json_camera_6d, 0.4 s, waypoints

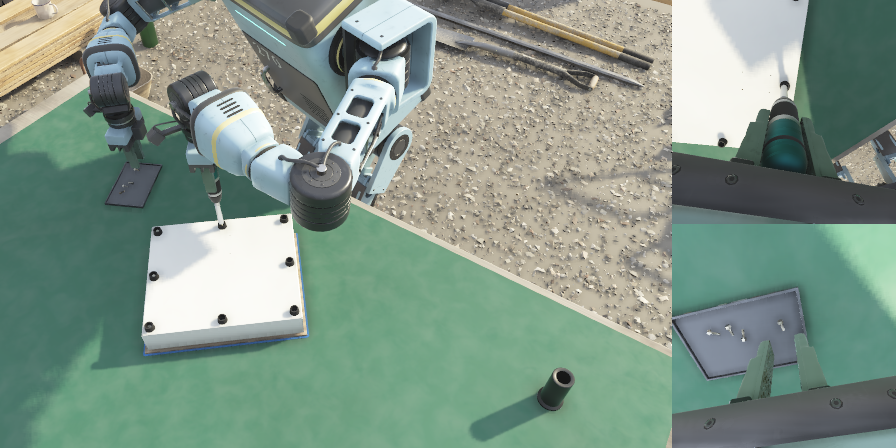R -496 -162 1477, 4 66 75, 12 -75 65, 24. L -251 -90 1198, -1 65 76, -2 -76 65, 31. Base. Camera 1819, 0 -65 -76
{"right": {"position": [-0.496, -0.162, 1.477], "rotation": [-0.992, -0.071, 0.109, 0.125, -0.750, 0.650], "gripper": 0.024}, "left": {"position": [-0.251, -0.090, 1.198], "rotation": [-1.000, 0.008, -0.017, -0.017, -0.761, 0.649], "gripper": 0.031}, "base": [0.000, 0.000, 0.000]}

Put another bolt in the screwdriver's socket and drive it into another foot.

{"right": {"position": [-0.496, -0.162, 1.477], "rotation": [-0.992, -0.071, 0.109, 0.125, -0.750, 0.650], "gripper": 0.024}, "left": {"position": [-0.250, -0.091, 1.199], "rotation": [-1.000, 0.008, -0.015, -0.016, -0.763, 0.647], "gripper": 0.000}, "base": [0.000, 0.000, 0.000]}
